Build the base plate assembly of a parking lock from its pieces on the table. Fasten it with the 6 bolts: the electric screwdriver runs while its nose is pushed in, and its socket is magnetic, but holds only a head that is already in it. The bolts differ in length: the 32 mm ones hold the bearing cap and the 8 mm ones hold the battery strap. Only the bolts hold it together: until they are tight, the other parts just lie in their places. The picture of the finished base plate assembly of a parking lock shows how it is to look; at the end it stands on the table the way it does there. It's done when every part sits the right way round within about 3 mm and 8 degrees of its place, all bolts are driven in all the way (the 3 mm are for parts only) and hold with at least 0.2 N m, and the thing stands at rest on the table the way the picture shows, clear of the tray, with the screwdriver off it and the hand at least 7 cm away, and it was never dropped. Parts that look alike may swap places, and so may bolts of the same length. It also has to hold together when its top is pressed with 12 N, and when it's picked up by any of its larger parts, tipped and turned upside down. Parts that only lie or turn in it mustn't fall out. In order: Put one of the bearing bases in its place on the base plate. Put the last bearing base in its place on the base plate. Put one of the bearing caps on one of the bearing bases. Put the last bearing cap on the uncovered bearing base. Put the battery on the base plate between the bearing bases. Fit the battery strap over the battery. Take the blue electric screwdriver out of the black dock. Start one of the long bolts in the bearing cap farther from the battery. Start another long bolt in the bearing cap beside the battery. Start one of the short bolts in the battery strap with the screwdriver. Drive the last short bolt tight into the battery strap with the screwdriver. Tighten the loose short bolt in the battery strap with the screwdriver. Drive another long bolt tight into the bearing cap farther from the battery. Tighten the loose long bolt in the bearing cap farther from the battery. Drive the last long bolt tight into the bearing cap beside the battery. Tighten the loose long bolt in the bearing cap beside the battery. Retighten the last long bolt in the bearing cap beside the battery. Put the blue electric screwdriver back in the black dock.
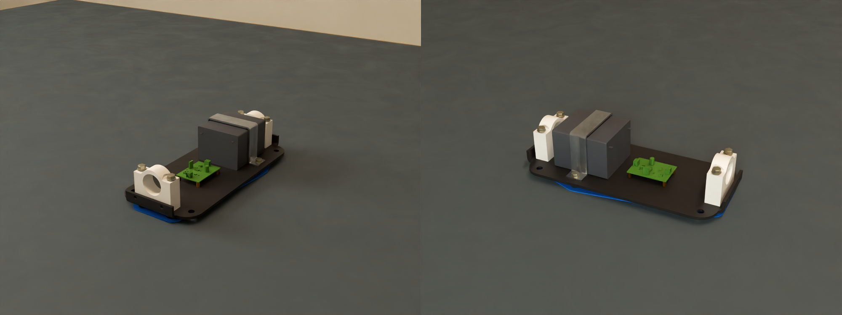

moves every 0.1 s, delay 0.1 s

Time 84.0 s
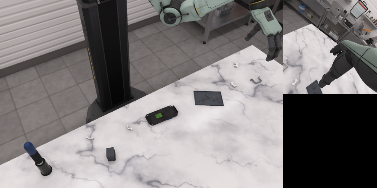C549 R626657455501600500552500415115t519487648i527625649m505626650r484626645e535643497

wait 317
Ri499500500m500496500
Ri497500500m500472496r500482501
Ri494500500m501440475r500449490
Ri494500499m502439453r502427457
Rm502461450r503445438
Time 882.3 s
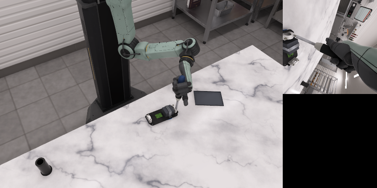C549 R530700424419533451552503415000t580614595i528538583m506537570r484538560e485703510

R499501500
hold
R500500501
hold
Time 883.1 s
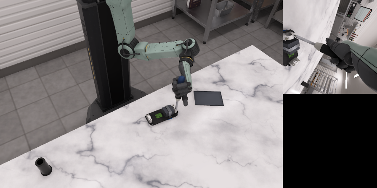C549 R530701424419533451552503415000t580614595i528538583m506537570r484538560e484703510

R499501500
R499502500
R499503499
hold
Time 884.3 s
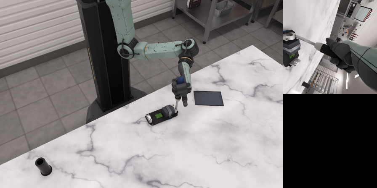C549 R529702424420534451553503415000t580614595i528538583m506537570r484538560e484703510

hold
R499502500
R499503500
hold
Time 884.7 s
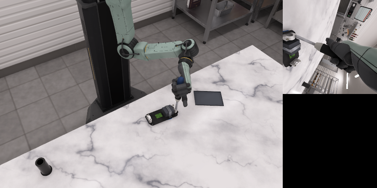C549 R529702424420534451553503415000t580614595i528538583m506537570r484538560e483703510

hold
R499503499
hold
R499503500
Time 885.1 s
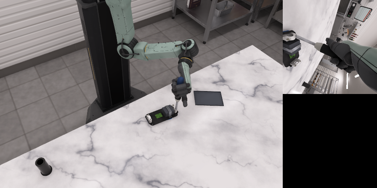C549 R529702424420534451553502415000t580614595i528538583m506537570r484538560e483703510

R499503500
hold
hold
R499503499
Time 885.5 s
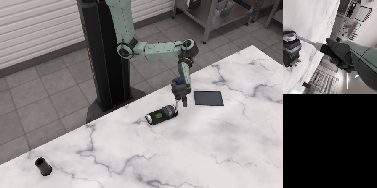C549 R529703424420534451553502415000t580614595i528538583m506537570r484538560e483703510

hold
R499503500
R500503500
hold
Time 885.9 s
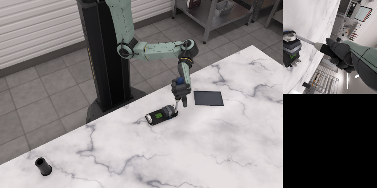C549 R529703424420535451553502415000t580614595i528538583m506537570r484538560e483703510

hold
R499503500
hold
R499503499
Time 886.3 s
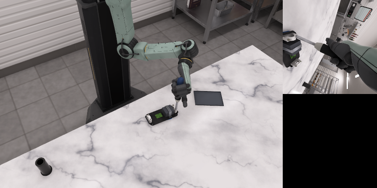C549 R529703424420534451553502415000t580614595i528538583m506537570r484538560e483703510

hold
hold
R500503500
hold
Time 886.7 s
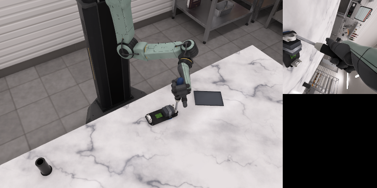C549 R529703424420535451553502415000t580614595i528538583m506537570r484538560e483703510

hold
hold
R499503499
hold
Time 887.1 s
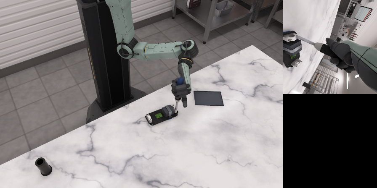C549 R529703424420534451553502415000t580614595i528538583m506537570r484538560e483703510

R499503500
hold
hold
hold
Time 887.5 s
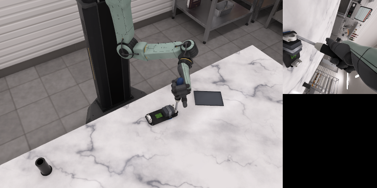C549 R529704424420535451553502415000t580614595i528538583m506537570r484538560e483703510

R499503499
hold
hold
R499503500
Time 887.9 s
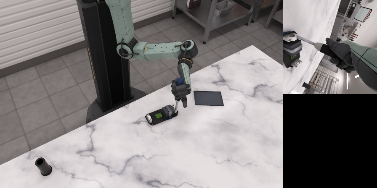C549 R529704424420534451553502415000t580614595i528538583m506538570r484538561e483703510

hold
hold
hold
hold
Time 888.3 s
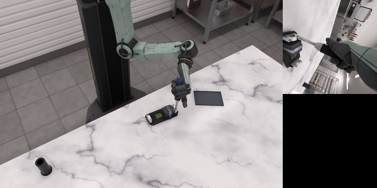C549 R529704424420535451553502415000t580614595i528538583m506537570r484538560e483703510

hold
hold
hold
hold
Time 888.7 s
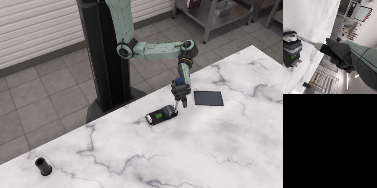C549 R529704424420535451553502415000t580614595i528538583m506537570r484538560e483703510

hold
R501502500
R502499501
R502498501
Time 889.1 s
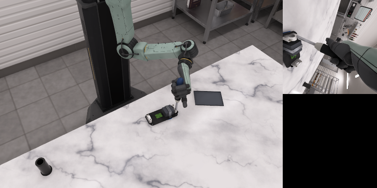C549 R529704424420534451553502415000t580614595i528538583m506537570r484538560e483703510

R501498500
R501498500
hold
R500498500
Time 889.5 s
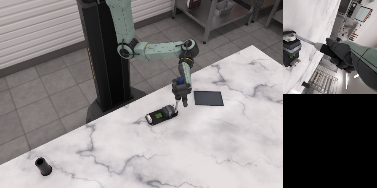C549 R530703424419533451552503415000t580614595i528538583m506537570r484538560e484703510

hold
hold
hold
hold
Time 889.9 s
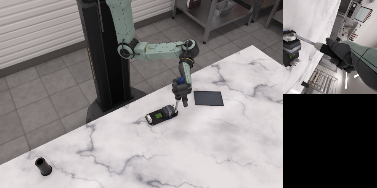C549 R530702424419532451552503415000t580614595i528538583m506537570r484538560e484703510

hold
R500498500
hold
hold
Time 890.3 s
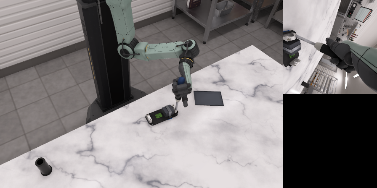C549 R530702424419532451552503415000t580614595i528538583m506537570r484538560e484703510

R499499500
hold
hold
R500499501
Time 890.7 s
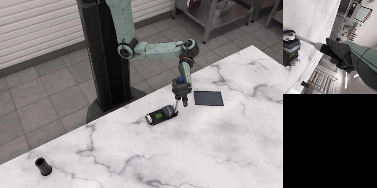C549 R530702424419532451552503415000t580614595i528538583m506537570r484538560e484703510

hold
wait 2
R500499500
R500498500
hold
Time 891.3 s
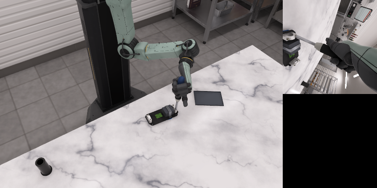C549 R530702424419532451552503415000t580614595i528538583m506537570r484538560e484703510

hold
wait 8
R500498500
hold
hold
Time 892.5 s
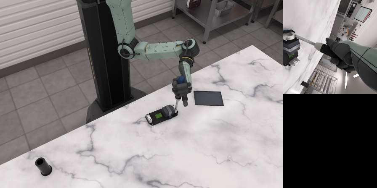C549 R530701424419532451552503415000t580614595i528538583m506537570r484538560e484703510

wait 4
R500498500
R500497500
R500496500
R500495500
R500495500
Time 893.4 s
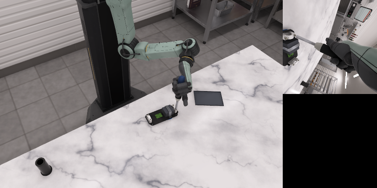C549 R530700424419532451552503415000t580614595i528538583m506537570r484538560e484703510

R500496501
hold
R500499500
hold
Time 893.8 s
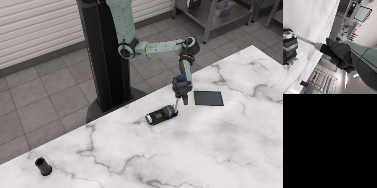C549 R530699424419532451552503415000t580614595i528538583m506537570r484538560e485703510

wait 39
R499496502
R498490505
R497491510
R494496516
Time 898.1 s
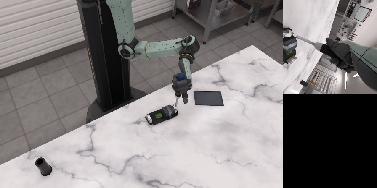C549 R529696426419532451553503415000t580614595i528538583m506537570r484538560e485703510

R494503515
R496507509
R498507503
hold
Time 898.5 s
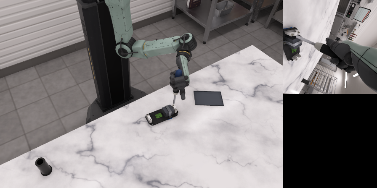C549 R527698431419532451553503415000t580614595i528538583m506537570r484538560e481703512

R500501500
hold
R500499501
hold
hold
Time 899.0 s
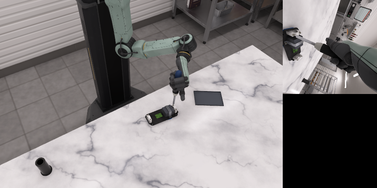C549 R527699431419532451552503415000t580614595i528538583m506537570r484538560e480703512

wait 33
R500501500
R499504500
R499505500
R499504500
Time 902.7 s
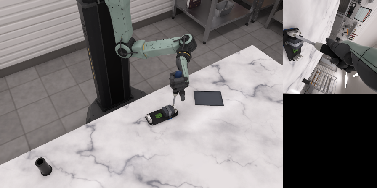C549 R527700431419532451552503415000t580614595i528538583m506537570r484538560e480703512

R500502500
R500501500
R500501500
R500501500
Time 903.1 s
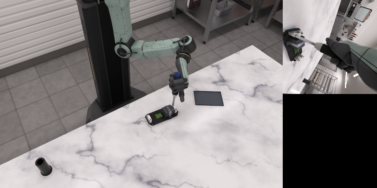C549 R527701431419532451552503415000t580614595i528538583m506537570r484538560e480703512

R500501500
hold
hold
hold
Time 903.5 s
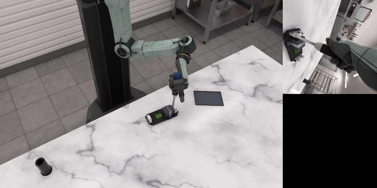C549 R527702431419532451552503415000t580614595i528538583m506537570r484538560e479703512

hold
hold
hold
R500501500
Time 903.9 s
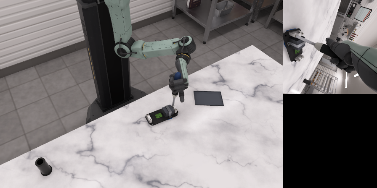C549 R527702431419533451552503415000t580614595i528538583m506537570r484538560e479703512

R499502500
R499503500
R499503499
hold
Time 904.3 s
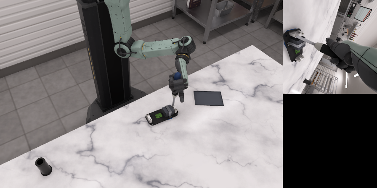C549 R526702431419533451552502415000t580614595i528538583m506537570r484538560e479703512

R499502500
hold
R500502499
R499502499
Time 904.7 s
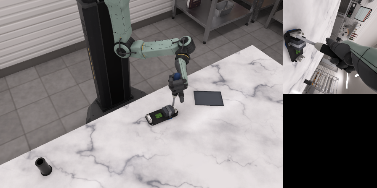C549 R526703431419534451553503415000t580614595i528538583m506537570r484538560e479703512

R499502500500500501500
R499502500
hold
R499503500
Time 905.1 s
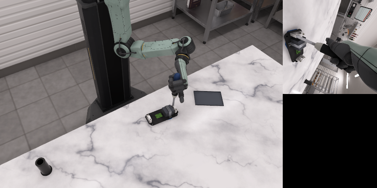C549 R526703431420534451552503415000t580614595i528538583m506537570r484538560e479703512

hold
hold
hold
R499503499
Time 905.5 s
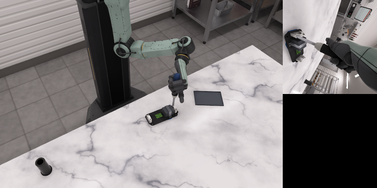C549 R526703431420534451553503415000t580614595i528538583m506538570r484538561e478703513

hold
hold
R499503500
hold
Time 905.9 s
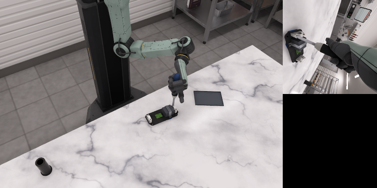C549 R526703430420534451553503416000t580614595i528538584m506538570r484538561e478703513

hold
hold
hold
hold
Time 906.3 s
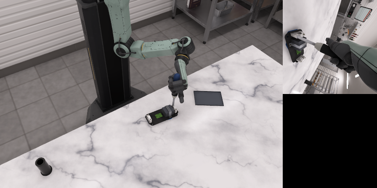C549 R526704431420535451553503415000t580614595i528538583m506537570r484538561e478703513

hold
hold
hold
hold
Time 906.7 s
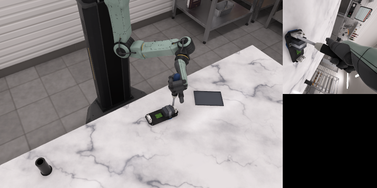C549 R526704431420535451553503415000t580614595i528538583m506537570r484538561e478703513

R501500500
R502498501
R502498501
R502498500
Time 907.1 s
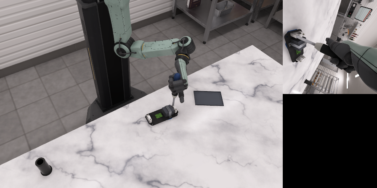C549 R526703431420534451553503415000t580614595i528538583m506537570r484538560e479703512

R501498500
R501497500
hold
hold
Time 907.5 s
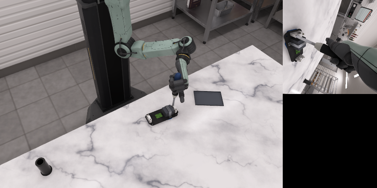C549 R527702431419533451553503415000t580614595i528538583m506537570r484538560e479703512

hold
hold
R500499500
hold
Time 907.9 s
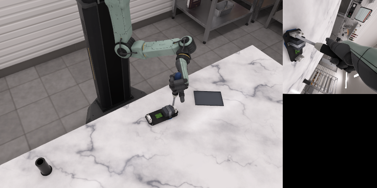C549 R527702431419532451553503415000t580614595i528538583m506537570r484538560e480703512

R499499501
hold
R500499500
hold
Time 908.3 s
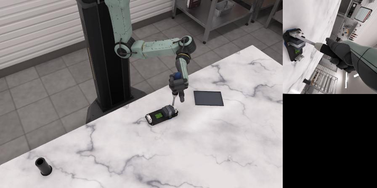C549 R527702431419532451552503415000t580614595i528538583m506537570r484538560e479703512

R500499500
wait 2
R500499501
hold
R500499500
R499499500
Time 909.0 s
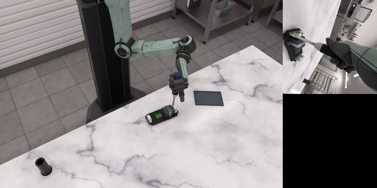C549 R527701431419532451552503415000t580614595i528538583m506537570r484538560e480703512

R499498500
hold
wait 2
R501499500
hold
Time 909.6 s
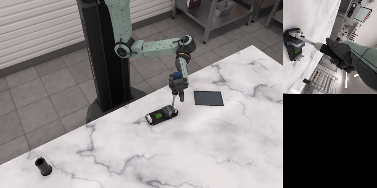C549 R527701431419532451552503415000t580614595i528538583m506537570r484538560e479703512

hold
hold
R500499501
hold
R500499500
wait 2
R500499500
R500498500
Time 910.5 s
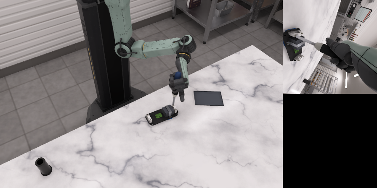C549 R527701431419532451552503415000t580614595i528538583m506537570r484538560e480703512

hold
hold
R500498500
hold
R500497500
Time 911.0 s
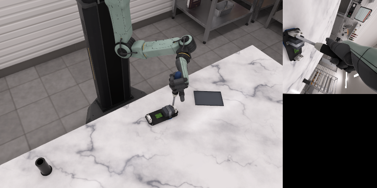C549 R527700431419532451552503415000t580614595i528538583m506537570r484538560e480703512

R500496500
R499495501
R499495501
hold
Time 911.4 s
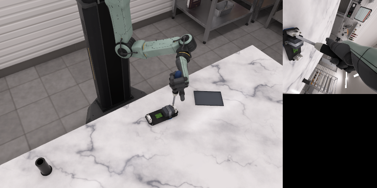C549 R527699431419532451552503415000t580614595i528538583m506537570r484538560e480703512

R500498500
hold
hold
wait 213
R500497500
